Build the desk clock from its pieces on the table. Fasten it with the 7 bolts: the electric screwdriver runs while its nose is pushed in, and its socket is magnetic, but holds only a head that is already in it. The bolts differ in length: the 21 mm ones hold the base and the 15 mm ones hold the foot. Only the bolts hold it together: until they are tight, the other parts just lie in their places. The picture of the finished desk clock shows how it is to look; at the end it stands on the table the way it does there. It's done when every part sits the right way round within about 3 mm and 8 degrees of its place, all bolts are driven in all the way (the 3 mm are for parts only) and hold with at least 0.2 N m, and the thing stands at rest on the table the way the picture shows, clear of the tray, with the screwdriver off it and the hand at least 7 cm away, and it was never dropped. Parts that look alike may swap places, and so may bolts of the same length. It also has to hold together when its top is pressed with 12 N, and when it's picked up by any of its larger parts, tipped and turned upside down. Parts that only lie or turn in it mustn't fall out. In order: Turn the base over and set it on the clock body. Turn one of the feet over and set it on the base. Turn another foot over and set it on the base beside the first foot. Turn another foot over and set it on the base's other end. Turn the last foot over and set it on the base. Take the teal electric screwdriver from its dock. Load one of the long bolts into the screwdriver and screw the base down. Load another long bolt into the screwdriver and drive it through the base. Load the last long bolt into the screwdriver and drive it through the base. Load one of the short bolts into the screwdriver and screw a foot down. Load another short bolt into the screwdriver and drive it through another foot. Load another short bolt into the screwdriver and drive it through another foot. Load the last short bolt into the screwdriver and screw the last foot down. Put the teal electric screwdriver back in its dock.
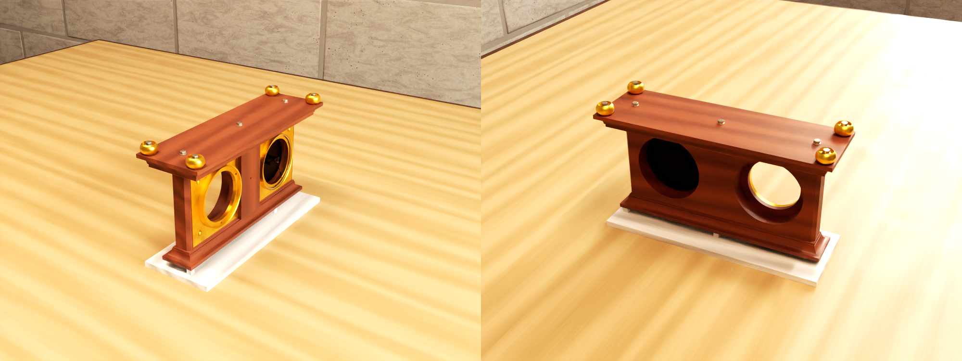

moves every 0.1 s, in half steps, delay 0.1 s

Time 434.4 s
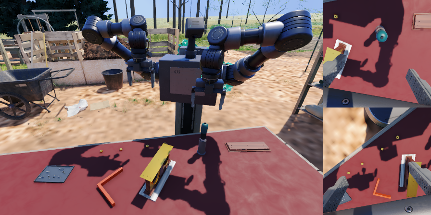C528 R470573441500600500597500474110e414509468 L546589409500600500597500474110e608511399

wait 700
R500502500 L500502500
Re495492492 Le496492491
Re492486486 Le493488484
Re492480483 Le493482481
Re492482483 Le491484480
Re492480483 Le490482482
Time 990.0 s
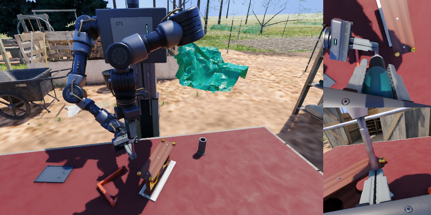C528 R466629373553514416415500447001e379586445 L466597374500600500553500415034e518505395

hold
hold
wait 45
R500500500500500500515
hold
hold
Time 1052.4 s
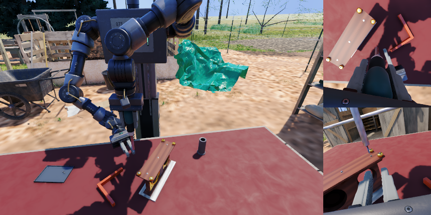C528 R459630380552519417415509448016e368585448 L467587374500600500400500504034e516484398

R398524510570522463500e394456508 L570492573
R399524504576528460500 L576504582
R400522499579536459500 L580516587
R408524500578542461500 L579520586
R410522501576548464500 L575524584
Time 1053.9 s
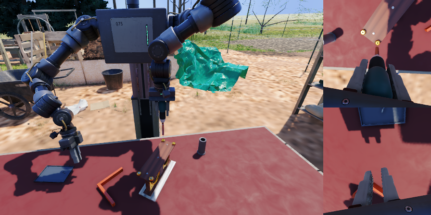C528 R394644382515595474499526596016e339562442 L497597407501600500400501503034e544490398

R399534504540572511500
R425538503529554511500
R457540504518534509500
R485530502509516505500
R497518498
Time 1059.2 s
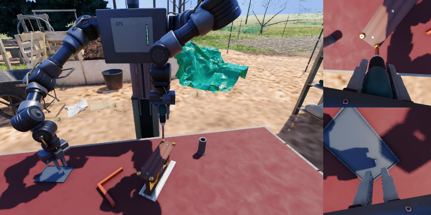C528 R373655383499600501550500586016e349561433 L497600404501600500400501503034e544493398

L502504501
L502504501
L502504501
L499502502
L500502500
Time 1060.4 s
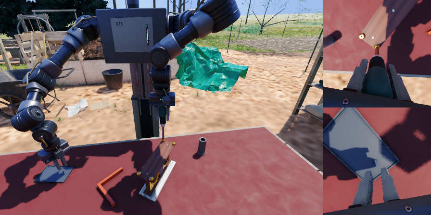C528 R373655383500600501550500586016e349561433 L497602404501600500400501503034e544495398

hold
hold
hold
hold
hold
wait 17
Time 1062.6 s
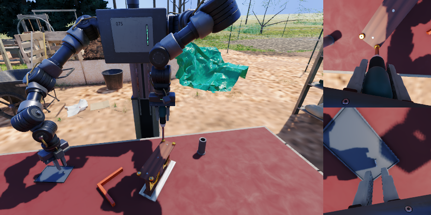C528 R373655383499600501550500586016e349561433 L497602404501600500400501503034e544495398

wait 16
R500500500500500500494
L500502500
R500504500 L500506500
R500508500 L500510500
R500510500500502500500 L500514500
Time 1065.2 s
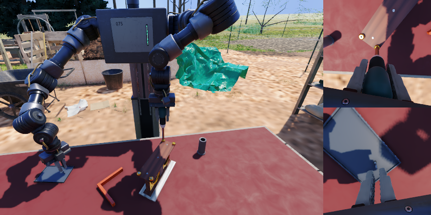C528 R373658383500600501552500585010e351563432 L497603404501600500400501503034e544496397

R499512497500502500500
R501512498
R500514500500502500500
R500514500
R501514498 L501510498
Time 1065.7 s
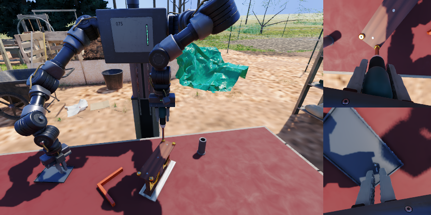C528 R373662383500600501553500585010e353564432 L497603404501600500400501503034e544496397

R501510498
R503508499
R500506500
R500508500
R498508499
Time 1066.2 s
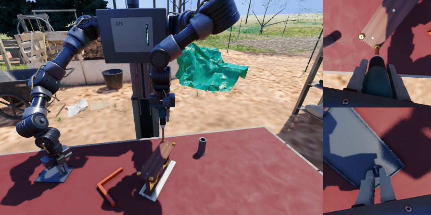C528 R373664383500600501553500585010e354565432 L497603404501600500400501503034e544496397

R501508498 L500510500
R501506498
R500506500
hold
R501504498
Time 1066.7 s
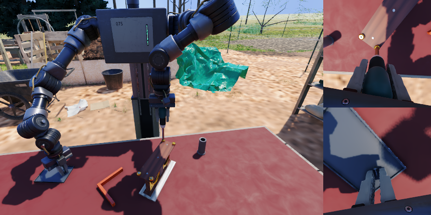C528 R373665383500600501553500585010e355565432 L497603404501600500400501503034e544496397

R501504498
R501502498
L503510499
R501502498500500500490 L501510498
hold
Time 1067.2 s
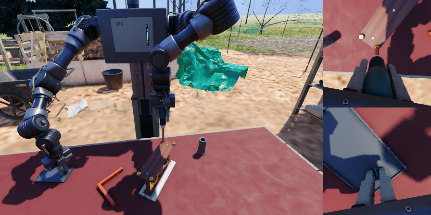C528 R373665383500600500553500585010e355565432 L497604404501600500400501504034e544496397

hold
hold
hold
hold
hold
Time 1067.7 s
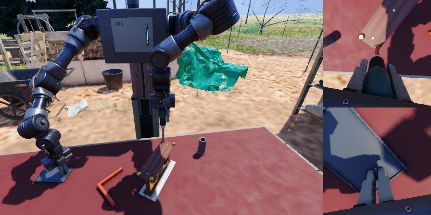C528 R373665382500600500553500585002e355565432 L497604404501600500400501504034e544497397

hold
hold
hold
L502510501
hold
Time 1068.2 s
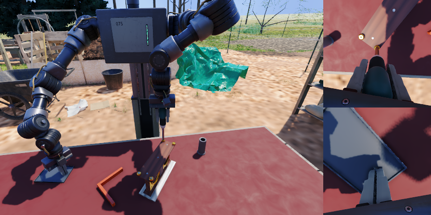C528 R373665382500600500553500585002e355565432 L497604404501600500400501503034e544497397

hold
hold
L500510500
hold
hold
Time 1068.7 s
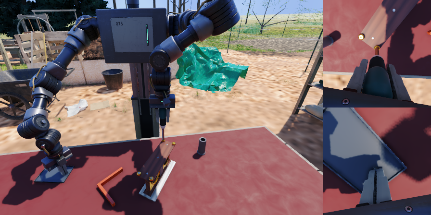C528 R373665382500600500553500585002e355565432 L497604404501600500400501503034e544497397

hold
hold
hold
hold
hold
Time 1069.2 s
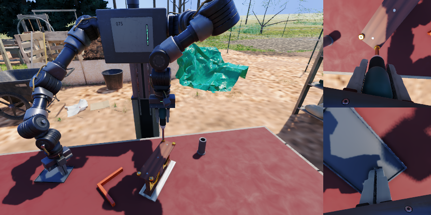C528 R373665382500600500553500585002e355565432 L497604404501600500400501503034e544497397

hold
hold
hold
hold
hold
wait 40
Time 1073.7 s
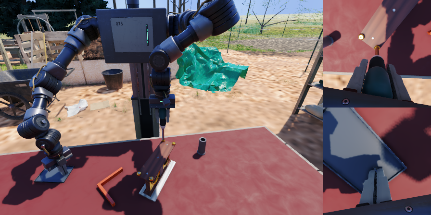C528 R373665382500600500553500585002e355565432 L497604404501600500400501503034e544497397

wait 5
L500506500500498500500
R500498500 L500502500500494500500
R500492500 L501496498500492500500
R500486500 L501494498
R500480500 L500494500499494502500
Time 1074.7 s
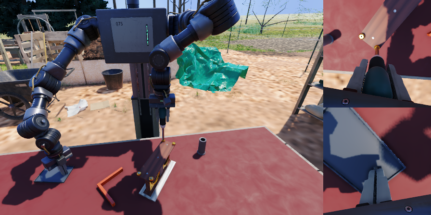C528 R373664383500600500553500585002e354565432 L497603404501600500400501500034e544496397

R500476500 L500492500
R504474500498496499500 L500490500
R519470500493486496500 L498486499500500500500
R538464500485472493500 L499486502
R568458500476450490500 L500484500
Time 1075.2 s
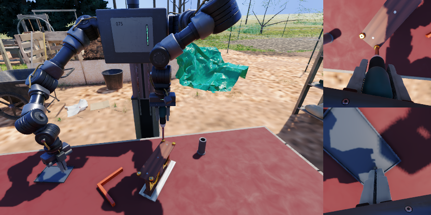C528 R376657382502600496546503589002e349563434 L497601404500600500400500498034e545495398

R595456498465432488500 L500480500
R608462500455420489500 L496474495
R606470504449416495500 L486470489
R597476503444416499500 L466468472500502500500
R593476501441418504500 L447466453
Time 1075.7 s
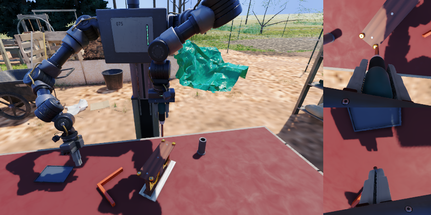C528 R398649382517594470491531595002e341564441 L495596403500600500400500498034e545491398

R588474498435420510500e484510530 L433468438500504500500e439476496
R588474498432424515500 L427470427
R585472499428428522500 L424476425500504500500
R589472501426434525500 L424482425
R586472501422440532500 L425490428497504501500
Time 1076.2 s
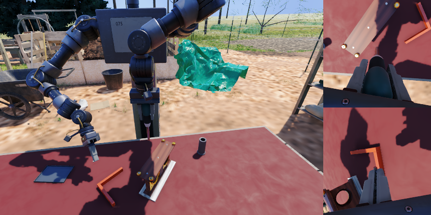C528 R422642382538570440434566535002e340569448 L477589385501600501400501501034e527487397

R586470501420444535500 L432500435497504501500
R591470502418450539500 L449512450
R596470500417456540500 L469522469
R604468498414464544500e597552491 L487522487
R607466493416472545500 L499514497
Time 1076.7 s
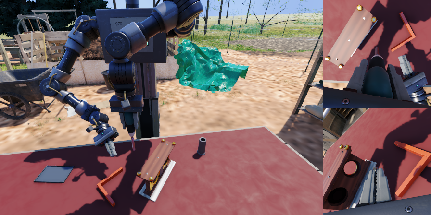C528 R445635383550537422415539464002e356580449 L465592374501600500400501503034e514492397

R607466479425480541500
R595474467440486533500
R570484459464492520500
R540496461486498508500
R518498471
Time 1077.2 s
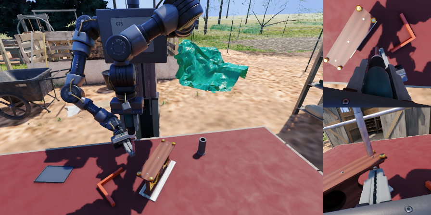C528 R465630375553514416416500446002e378586445 L466593374500600500400500503034e514492397

R508500486500500500500
L499498502
hold
hold
hold
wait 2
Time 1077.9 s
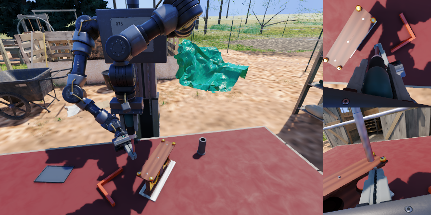C528 R466630373553514416416500446002e379585444 L466593374500600500400500503034e514492397

hold
hold
hold
hold
R500500500
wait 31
L500500500
L501504498
L501510498
L500516496
L499518494
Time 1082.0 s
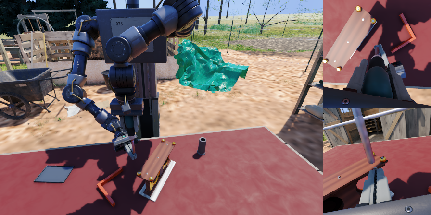C528 R466630373553514416416500446002e379585444 L466595373500600500400500503034e514494396

R500498500 L499516494
L499510497
hold
L501502503500496500500
L501500503500480500500
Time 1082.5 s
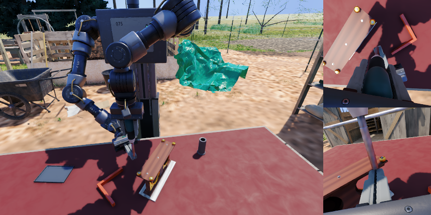C528 R466630373553515416416500446002e379585444 L466598373500600500400500502034e513496396

L502502501500462500500e503506499
L502502501500450500500
L500502500500454500500
L499500502500480500500
L499500502500500500500
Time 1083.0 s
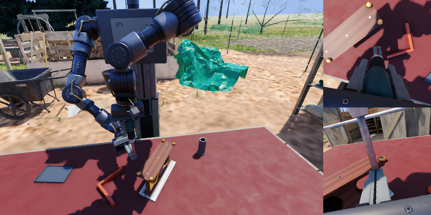C528 R466630373553515417416500446001e379586444 L466598373500600500404500472034e514497396

L499502502500492500500
L499502502500468500500
L501502503500452500500
L502502501502454501500
L502502501502480501500
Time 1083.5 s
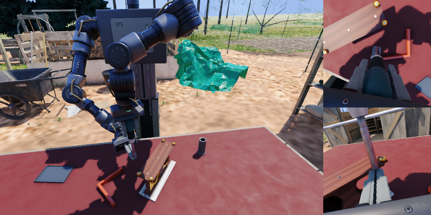C528 R466630373553515417416500446002e379586444 L466598373501600500413501451034e515499396

L500502500502500501500
L499502502500490500500
L499502502500468500500
L501502503499452502500
L502500501501456503500
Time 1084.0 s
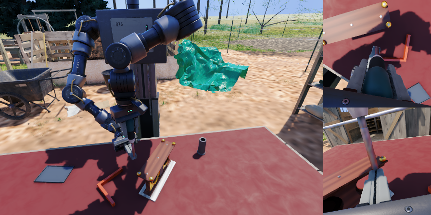C528 R466630373553515416416500446001e379586444 L466598373501600500424500435034e516501395

L502502501502480501500
L500502500502500501500
L499502502500490500500e497498501
L499502502500466500500
L499502502500452500500
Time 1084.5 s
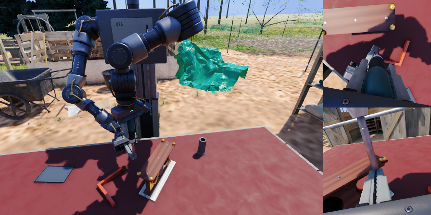C528 R466630373553515416416500446002e379586444 L466598373500600500437500423034e516502395

L499502502500456500500
L501504503499480502500
L499504502499504502500
L499504502502508501500
L500502500502500501500
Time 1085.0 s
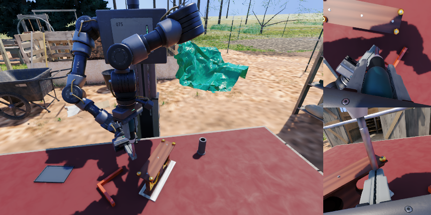C528 R466630373553515416416500446001e379586444 L466598373500600500449500414034e516503395

hold
L500502500499498502500
hold
L499502502
L499502502500500500500
hold
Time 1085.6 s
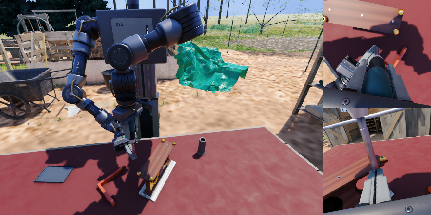C528 R466630373553515416416500446001e379586444 L466598373500600500450500413034e517503395

hold
hold
hold
hold
hold
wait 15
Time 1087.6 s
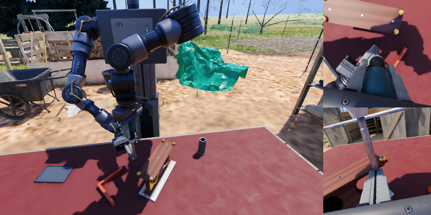C528 R466630373553515416416500446001e379586444 L466598373500600500451500413034e517503395

hold
hold
hold
hold
hold
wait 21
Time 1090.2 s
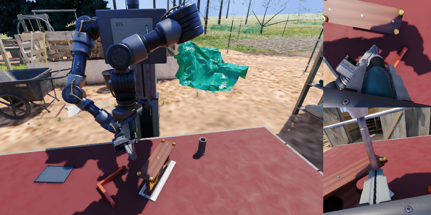C528 R466630373553515416416500446001e379586444 L466598373500600500451500413034e517503395

hold
hold
L499498502
hold
L499498502
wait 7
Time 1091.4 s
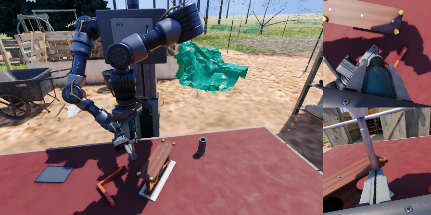C528 R466630373553514416416500446001e379586444 L466598373500600500450500413034e517503395

hold
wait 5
L500498500500504500500
L500498500500510500500
L500498500500518500500
L500500500499524502500
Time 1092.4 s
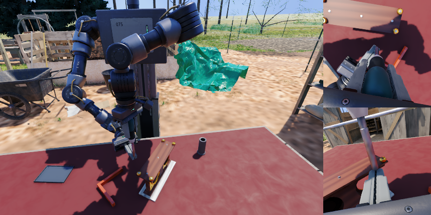C528 R466630373553514416416500446001e379586444 L466598373500600500445501416034e516503395

L499500502499532502500
L499500502500540500500
L499498502500538500500
L499498502502514501500
L500498500502500501500
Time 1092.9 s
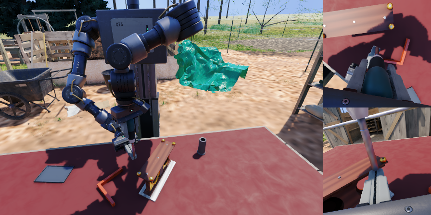C528 R466630373553514416416500446001e379586444 L466598373500600500426500433034e516501395

L500498500502514501500
L500498500500536500500e494486501
L499498502500548500500
L499496502500540500500
L499496502500514500500
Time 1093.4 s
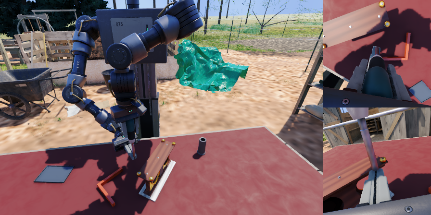C528 R466630373553514416416500446002e379586444 L466598373500600500412500453034e515499396

L500496500502500501500
L500498500502514501500
L500498500502536501500
L499498502500550500500
L498496503500542500500
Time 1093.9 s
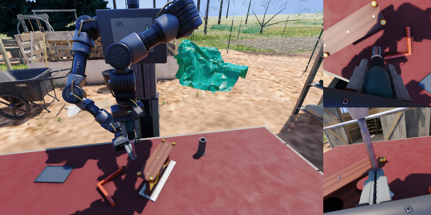C528 R466630373553514416416500446002e379586444 L466598373500600501404500471034e514498396

L499496502500514500500
hold
L500498500500512500500
L499498502500538500500e492484502
L499496502500550500500
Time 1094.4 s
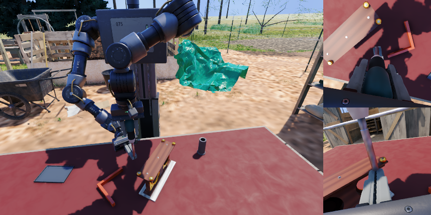C528 R466630373553514416416500446001e379585444 L466598373501600500401501488034e513497396

L499496502500542500500
L499498502502514501500
L500498500502494501500
L500498500500492500500
L500500500500500500500
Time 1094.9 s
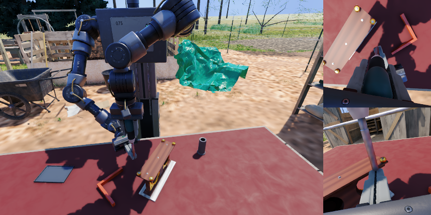C528 R466630373553514416416500446001e380585444 L466598373501600500400501501034e512496396

hold
hold
hold
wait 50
R500500500500500500514
hold
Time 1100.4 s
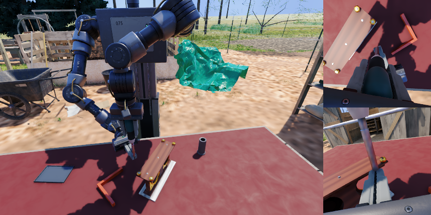C528 R466630373553514416416500446002e380585444 L465598373501600500400501503034e512496396

hold
hold
hold
hold
hold
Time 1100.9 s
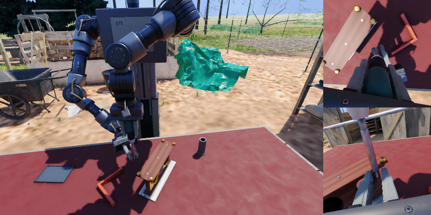C528 R466630373553514416416500446016e380585444 L465598373501600501400501503034e512496396

hold
hold
hold
hold
hold
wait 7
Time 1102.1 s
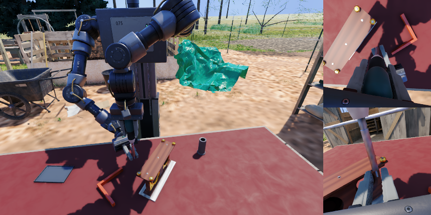C528 R466630373553514416416500446016e380585444 L465598373501600501400501503034e512496396

hold
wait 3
R499498502 L500494500
R497498505 L500490500
R494500510 L502482501
R491500515 L501476503
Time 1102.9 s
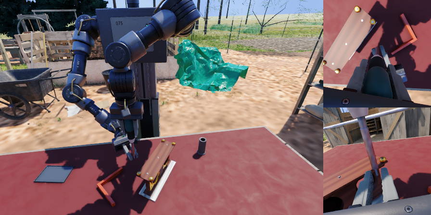C528 R465630374553514416416500446016e379585444 L466597373501600501400501503034e513495396

R490500517 L499472502
R488500519 L500470500
R485500521500500504500 L503468499
R475496525503498511500 L503468502
R458492526506496520500e437476485 L513468510
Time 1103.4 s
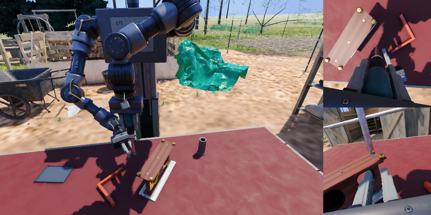C528 R462630379553516417416498446016e374585446 L466590373501600500400501503034e514490397

R430488525511494535500 L535472524e543470503
R410484524515490549500 L560482537
R398480522519484561500 L580492549
R398478522523478566500 L589504557
R399478520524472569500e400364445 L591506558e591490509
